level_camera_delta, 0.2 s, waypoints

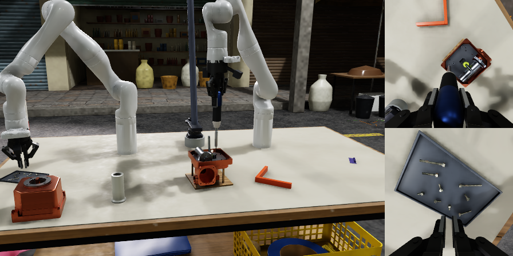R -649 459 1224, -6 98 18, -94 0 -35, 10. L 93 218 1240, 2 100 -1, -51 0 -86, 32. Camera 513, 0 25 97, 100 0 0

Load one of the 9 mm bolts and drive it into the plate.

R500500500500500500499 L501501500500500500468
